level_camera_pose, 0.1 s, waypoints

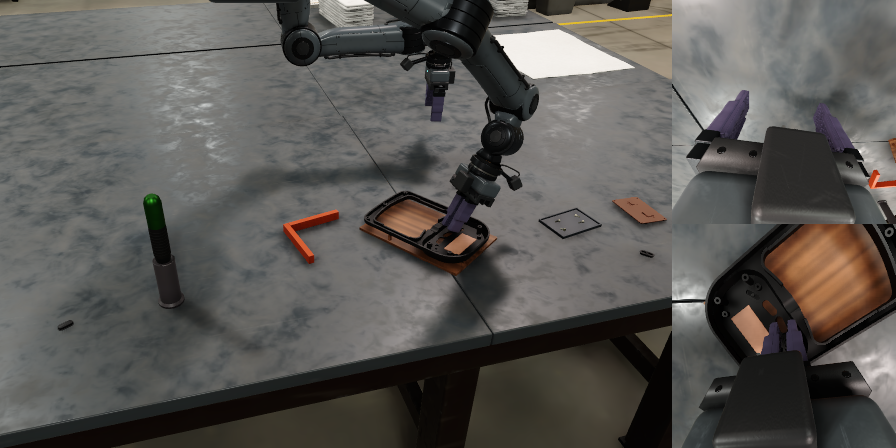R 254 724 1072, -41 89 -18, -40 0 92, 12. L 271 666 1550, -1 100 0, 2 0 -100, 94. Base. Camera 758, 0 56 83, 100 0 0
R563681518459589482460500592012 L568666638499600500502500400094 B500500500

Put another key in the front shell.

R564681518459589482461500592016 L568667637
